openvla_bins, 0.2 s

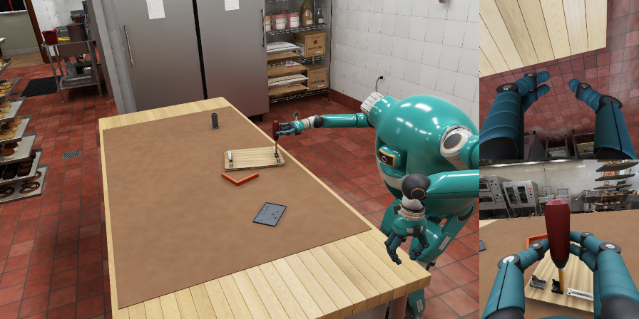R 192 -143 1943, -94 25 -23, -32 -39 86, 24, tips 0 -21 145, 12 21 146, -12 21 146. L 481 282 1092, 7 89 45, 100 -9 2, 29, tips 0 24 145, 12 -22 146, -12 -23 146. Base. Camera 1669, -7 -89 -45

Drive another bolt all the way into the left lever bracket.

129 129 128 128 128 128 19 128 128 128 128 128 128 128 128 128 128 128 128 128 128 128 59 128 128 128 128 128 128 128 128 128 128 128 128
